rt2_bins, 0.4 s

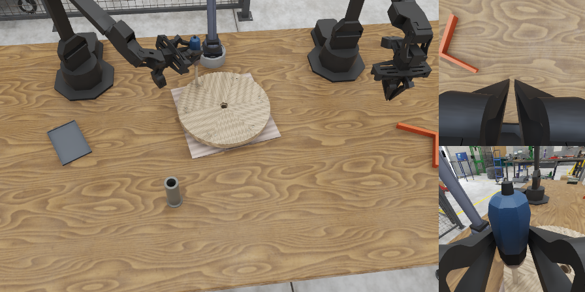R 163 -66 958, -46 82 -35, 87 49 0, 31. L 400 469 957, 10 0 -100, -1 -100 -1, 6. Camera 1031 -111 1744, -54 8 -84, 11 99 2

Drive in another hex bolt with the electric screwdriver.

0 128 129 139 129 128 128 173 128 128 128 128 128 128 231
